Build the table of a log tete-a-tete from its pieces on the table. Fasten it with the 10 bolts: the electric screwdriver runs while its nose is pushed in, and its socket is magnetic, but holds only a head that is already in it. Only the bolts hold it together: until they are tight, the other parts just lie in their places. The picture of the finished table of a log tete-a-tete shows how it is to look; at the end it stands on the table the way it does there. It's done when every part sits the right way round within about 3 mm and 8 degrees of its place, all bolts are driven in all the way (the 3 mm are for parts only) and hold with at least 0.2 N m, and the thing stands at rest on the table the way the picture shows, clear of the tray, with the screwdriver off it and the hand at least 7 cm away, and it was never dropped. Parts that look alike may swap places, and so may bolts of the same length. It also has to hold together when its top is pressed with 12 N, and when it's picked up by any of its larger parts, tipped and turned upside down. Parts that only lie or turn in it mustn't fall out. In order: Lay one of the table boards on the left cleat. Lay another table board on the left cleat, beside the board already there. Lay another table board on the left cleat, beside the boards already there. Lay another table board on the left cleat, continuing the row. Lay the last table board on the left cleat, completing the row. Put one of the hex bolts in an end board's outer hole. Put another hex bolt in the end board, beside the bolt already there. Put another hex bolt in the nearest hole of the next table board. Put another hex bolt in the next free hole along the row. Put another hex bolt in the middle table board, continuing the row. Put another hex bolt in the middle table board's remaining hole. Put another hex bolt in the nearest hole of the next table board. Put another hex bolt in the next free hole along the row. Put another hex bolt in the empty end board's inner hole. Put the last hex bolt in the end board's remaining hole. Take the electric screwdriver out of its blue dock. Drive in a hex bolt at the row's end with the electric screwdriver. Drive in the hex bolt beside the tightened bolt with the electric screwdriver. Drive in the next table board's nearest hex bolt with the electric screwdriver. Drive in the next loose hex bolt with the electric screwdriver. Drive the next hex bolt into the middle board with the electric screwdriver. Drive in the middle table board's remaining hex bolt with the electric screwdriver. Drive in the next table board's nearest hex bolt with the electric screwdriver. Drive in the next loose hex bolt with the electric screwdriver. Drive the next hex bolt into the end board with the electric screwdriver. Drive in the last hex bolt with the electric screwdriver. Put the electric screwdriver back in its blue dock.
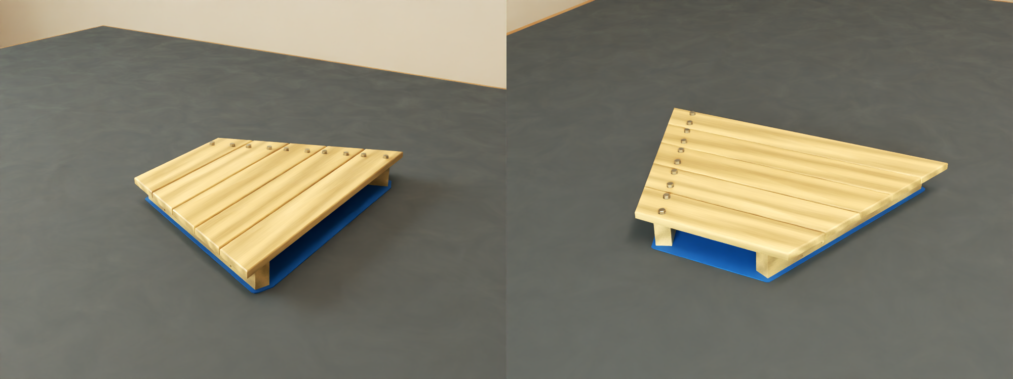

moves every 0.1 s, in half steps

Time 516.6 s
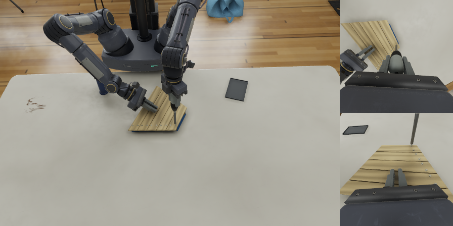C551 R477745450580557481476500403010e384650480 L499707429500600500559500419033e520624501

hold
hold
hold
hold
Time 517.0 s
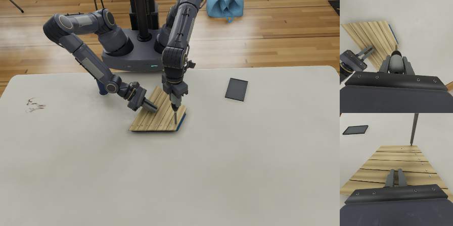C551 R477745450580557481476500403010e384650480 L500708428500600500559500419033e520624501

hold
hold
hold
hold
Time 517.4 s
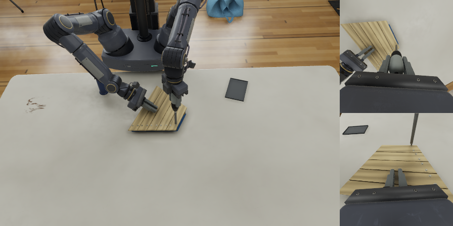C551 R477745450580557481476500403010e384650480 L500708428500600500559500419033e520624501

hold
hold
hold
hold
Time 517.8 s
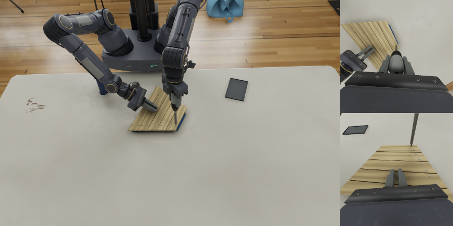C551 R477745450580557481476500403010e384650480 L500708428500600500559500419033e520624501

hold
hold
hold
hold
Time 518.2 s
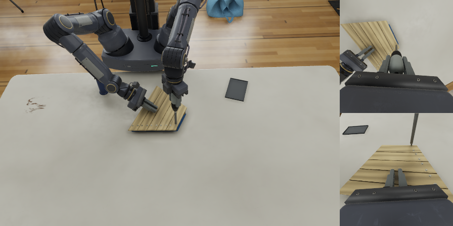C551 R477745450580557481476500403010e384650480 L500708428500600500559500419033e520624501

hold
hold
hold
hold
